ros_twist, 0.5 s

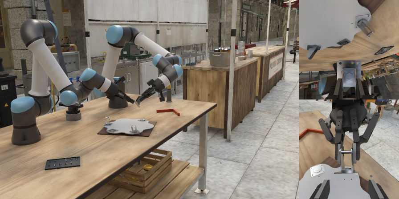R 477 -35 190, 50 65 -58, 81 -58 5, 60. L 521 30 190, -48 -71 -52, 74 -64 19, 21. Camera 1423 -1412 576, -49 84 -23, 86 50 -2

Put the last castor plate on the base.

right_twist: {linear: {x: -0.062, y: -0.182, z: -0.001}, angular: {x: 0.02, y: 0.39, z: -0.29}}
right_gripper: {position: 0.039}
left_twist: {linear: {x: 0.018, y: 0.024, z: -0.051}, angular: {x: -0.01, y: -1.12, z: -0.83}}
left_gripper: {position: 0.014}
